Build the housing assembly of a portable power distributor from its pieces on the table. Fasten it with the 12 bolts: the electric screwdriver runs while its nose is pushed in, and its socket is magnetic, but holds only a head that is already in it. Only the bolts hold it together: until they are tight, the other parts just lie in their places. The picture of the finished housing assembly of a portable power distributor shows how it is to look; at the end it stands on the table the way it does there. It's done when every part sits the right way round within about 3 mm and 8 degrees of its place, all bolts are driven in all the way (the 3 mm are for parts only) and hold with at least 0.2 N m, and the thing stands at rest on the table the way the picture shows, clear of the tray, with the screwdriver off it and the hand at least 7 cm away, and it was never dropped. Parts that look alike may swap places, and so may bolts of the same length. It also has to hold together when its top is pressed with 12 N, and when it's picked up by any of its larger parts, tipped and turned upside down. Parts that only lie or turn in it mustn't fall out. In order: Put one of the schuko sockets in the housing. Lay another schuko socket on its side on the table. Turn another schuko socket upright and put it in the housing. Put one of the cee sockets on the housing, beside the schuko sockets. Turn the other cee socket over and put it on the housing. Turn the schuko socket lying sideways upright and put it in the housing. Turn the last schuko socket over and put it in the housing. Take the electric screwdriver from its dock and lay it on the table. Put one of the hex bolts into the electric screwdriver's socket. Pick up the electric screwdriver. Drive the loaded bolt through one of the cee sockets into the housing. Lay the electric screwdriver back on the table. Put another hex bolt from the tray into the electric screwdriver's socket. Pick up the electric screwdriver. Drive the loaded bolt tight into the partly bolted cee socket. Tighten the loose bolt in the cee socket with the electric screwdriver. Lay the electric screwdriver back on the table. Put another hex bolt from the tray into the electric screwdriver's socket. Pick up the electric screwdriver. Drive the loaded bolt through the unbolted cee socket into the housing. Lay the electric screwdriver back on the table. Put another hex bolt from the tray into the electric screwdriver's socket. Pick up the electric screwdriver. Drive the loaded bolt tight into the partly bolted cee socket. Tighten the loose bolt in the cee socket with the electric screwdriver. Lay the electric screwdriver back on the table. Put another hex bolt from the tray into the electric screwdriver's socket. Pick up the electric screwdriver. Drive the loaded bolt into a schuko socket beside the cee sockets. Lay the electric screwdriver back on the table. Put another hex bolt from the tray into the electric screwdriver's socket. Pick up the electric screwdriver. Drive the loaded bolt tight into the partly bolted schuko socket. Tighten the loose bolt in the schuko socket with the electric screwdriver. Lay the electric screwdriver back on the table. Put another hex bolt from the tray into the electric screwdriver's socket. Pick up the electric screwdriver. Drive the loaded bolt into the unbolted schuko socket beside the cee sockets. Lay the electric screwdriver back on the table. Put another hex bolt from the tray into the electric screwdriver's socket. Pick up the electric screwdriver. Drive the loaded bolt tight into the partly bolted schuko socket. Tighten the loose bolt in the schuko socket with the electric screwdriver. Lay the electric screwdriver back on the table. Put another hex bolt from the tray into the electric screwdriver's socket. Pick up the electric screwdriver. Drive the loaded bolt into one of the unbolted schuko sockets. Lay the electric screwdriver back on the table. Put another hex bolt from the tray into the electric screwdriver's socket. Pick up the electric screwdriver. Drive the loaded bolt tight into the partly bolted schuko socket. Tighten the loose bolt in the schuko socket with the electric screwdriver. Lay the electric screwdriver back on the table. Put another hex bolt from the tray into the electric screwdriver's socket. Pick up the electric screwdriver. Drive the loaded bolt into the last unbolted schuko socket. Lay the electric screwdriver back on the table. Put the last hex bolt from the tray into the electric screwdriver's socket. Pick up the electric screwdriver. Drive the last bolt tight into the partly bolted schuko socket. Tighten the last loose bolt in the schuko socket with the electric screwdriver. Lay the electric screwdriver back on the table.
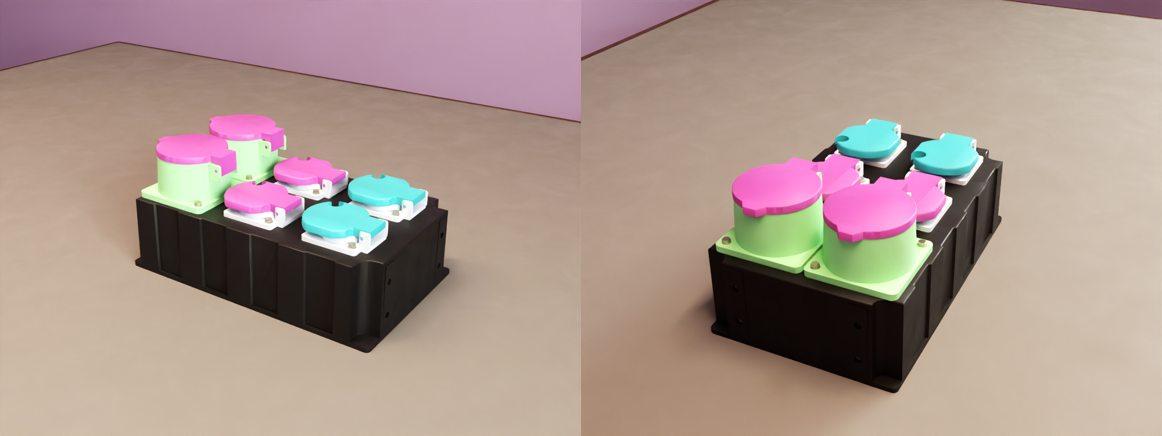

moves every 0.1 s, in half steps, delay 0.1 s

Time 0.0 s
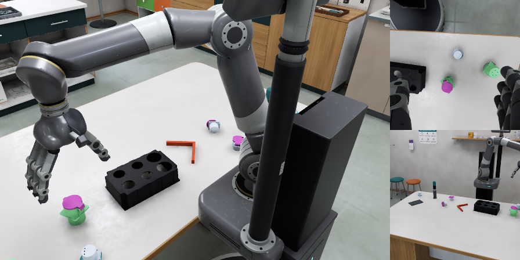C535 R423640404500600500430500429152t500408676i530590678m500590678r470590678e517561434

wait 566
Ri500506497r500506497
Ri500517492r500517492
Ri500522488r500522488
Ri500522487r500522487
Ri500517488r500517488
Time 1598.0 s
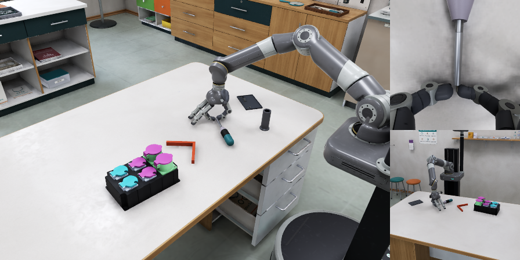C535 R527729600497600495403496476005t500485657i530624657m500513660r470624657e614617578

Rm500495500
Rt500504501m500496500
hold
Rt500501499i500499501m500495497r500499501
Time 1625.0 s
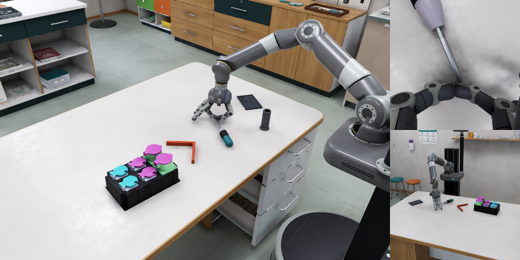C535 R529726598495600496402496517000t500489657i530614665m500507659r470615664e616611576

hold
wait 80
R502490501500498500500i500499501r500499501
R500480503500496500500i500497502r500498501
R495472503501488498500i500496503r500497502
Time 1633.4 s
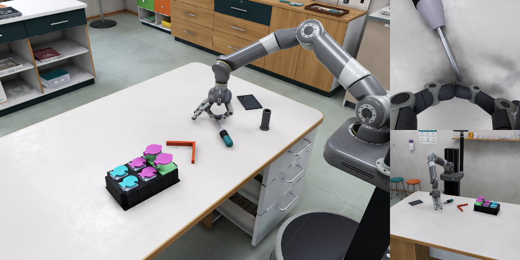C535 R529724598495600496401496515000t500489657i530615665m500507659r470614665e616610576

R489470504504476495500i500495503r500495503
R481480505504464493500i500494504r500494504
R478494505505456491500i500493504r500494504e470526493
R482510506505460491500t500502500i500494504r500494504
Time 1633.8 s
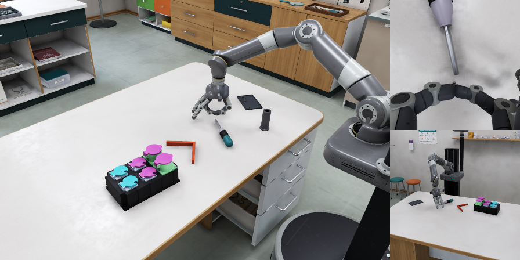C535 R526720599500600498400500494000t500489657i530609668m500507659r470609668e613610574

R489520504505472494500t500501500i500497502m500498499r500497502
R493520502503484497500r500499500
R499518502i500502499r500502499
R500510500502500501500i500503498r500503498
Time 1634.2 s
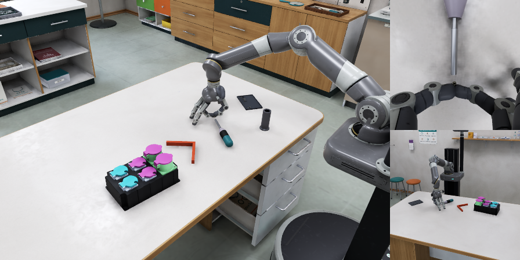C535 R524724600504600500403504476000t500489657i530605671m500507659r470605671e608616573

Ri500504498r500504498
Ri500503498r500503498
Ri500502498m500499499r500503498
Ri500502499
Ri500502498r500502499
